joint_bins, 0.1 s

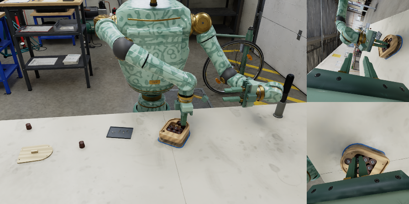R joints 100 -12 -119 72 -99 74 -30, 446 99 66, 0 0 -100, 100 0 0, 7. L joints 30 28 11 79 164 -132 65, 474 269 216, 1 -100 0, 0 0 -100, 32. Torso joints 293. Camera 1355 -145 756, -84 10 -53, 11 99 0

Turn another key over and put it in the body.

126 128 127 127 127 127 128 10 128 128 128 128 128 128 128 75 128
